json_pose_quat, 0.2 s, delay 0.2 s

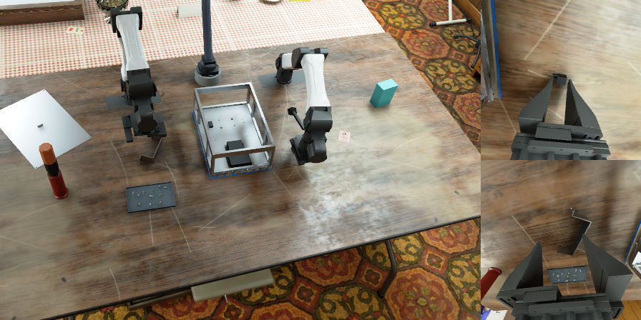R 294 -300 844, -1 0 -100, 1 100 0, 75. L 431 213 777, -17 0 -98, 1 100 0, 27. Camera 1401 -410 2071, -58 25 -78, 29 95 9
{"right": {"position": [0.294, -0.300, 0.844], "rotation": [0.003, -0.003, -1.000, 0.001], "gripper": 0.075}, "left": {"position": [0.431, 0.213, 0.777], "rotation": [0.088, -0.007, -0.996, -0.001], "gripper": 0.027}}

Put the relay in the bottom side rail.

{"left": {"position": [0.430, 0.213, 0.775], "rotation": [0.089, -0.007, -0.996, -0.001], "gripper": 0.023}}
